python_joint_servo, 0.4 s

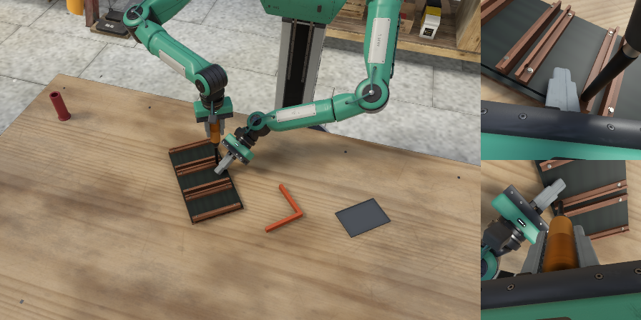R joints 64 34 -75 97 -112 92 29, 583 -147 183, 0 1 -100, 50 -86 0, 33. L joints 50 10 -98 78 -14 -42 -94, 615 -129 30, 73 -46 -51, -54 -84 0, 0. Torso joints 733. Base. Camera 1411 192 1122, -61 -19 -77, -30 95 0
right.servo_j([1.110, 0.597, -1.310, 1.695, -1.946, 1.601, 0.513])
right.gripper.move(0.033)
left.servo_j([0.872, 0.172, -1.706, 1.355, -0.240, -0.725, -1.638])
left.gripper.move(0.000)
torso.move(0.733)
base.move(0.000, 0.000, 0.000)

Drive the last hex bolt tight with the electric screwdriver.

right.servo_j([1.119, 0.600, -1.305, 1.707, -1.938, 1.614, 0.519])
right.gripper.move(0.023)
left.servo_j([0.873, 0.167, -1.716, 1.338, -0.214, -0.720, -1.647])
left.gripper.move(0.003)
torso.move(0.732)
